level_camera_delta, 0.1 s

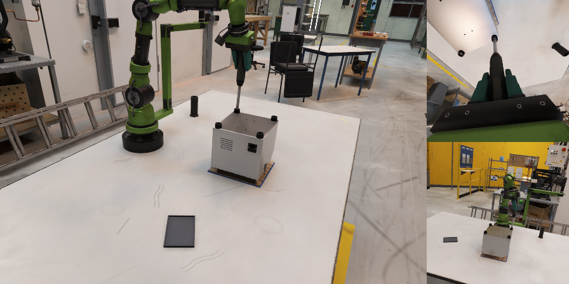R 116 205 1043, 22 93 28, -79 0 62, 33. Camera 563, 2 45 90, 100 -5 0

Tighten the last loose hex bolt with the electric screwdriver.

R500502500500500500467
